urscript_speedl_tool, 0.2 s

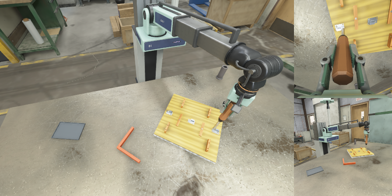R 346 484 320, 0 100 -1, -82 1 58, 27. Base. Camera 670, -1 77 64, 100 1 0

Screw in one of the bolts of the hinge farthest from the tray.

speedl(in_tool([0.004, -0.008, 0.001, 0.00, 0.00, 0.00]), a=5)
rq_move(230)
set_base([0.000, 0.000, 0.00])
